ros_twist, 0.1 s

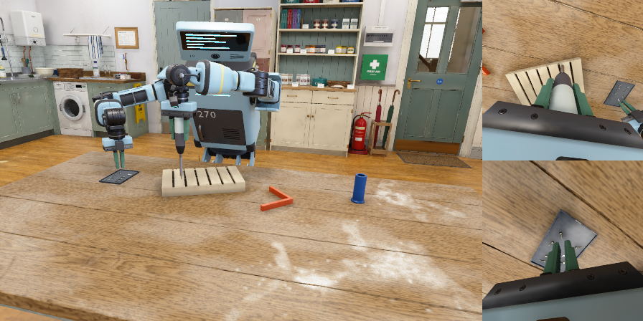R 492 -309 45, 0 0 -100, -72 69 0, 10. L 617 29 225, 0 -1 -100, 1 -100 1, 35. Base. Camera 1623 489 491, -93 -22 -31, -24 97 2

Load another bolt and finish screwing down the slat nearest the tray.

right_twist: {linear: {x: -0.005, y: -0.005, z: -0.059}, angular: {x: 0.00, y: 0.00, z: 0.07}}
right_gripper: {position: 0.010}
left_twist: {linear: {x: -0.004, y: 0.006, z: -0.051}, angular: {x: 0.00, y: 0.00, z: 0.00}}
left_gripper: {position: 0.025}
cmd_vel: {linear: {x: 0.000, y: 0.000}, angular: {z: 0.00}}
